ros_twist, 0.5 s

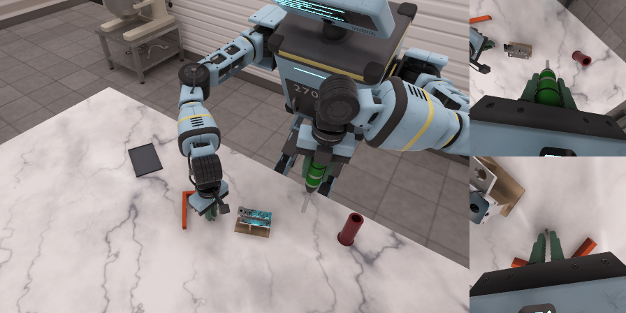R 608 -93 19, 0 0 -100, 99 -15 0, 11. L 505 150 278, -1 -1 -100, -34 94 0, 35. Base. Camera 989 261 798, -58 -40 -71, -58 81 1

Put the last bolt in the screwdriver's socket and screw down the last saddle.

right_twist: {linear: {x: 0.001, y: 0.002, z: -0.013}, angular: {x: 0.00, y: 0.00, z: -0.02}}
right_gripper: {position: 0.011}
left_twist: {linear: {x: 0.000, y: 0.000, z: 0.000}, angular: {x: 0.00, y: 0.00, z: 0.00}}
left_gripper: {position: 0.000}
cmd_vel: {linear: {x: 0.000, y: 0.000}, angular: {z: 0.000}}
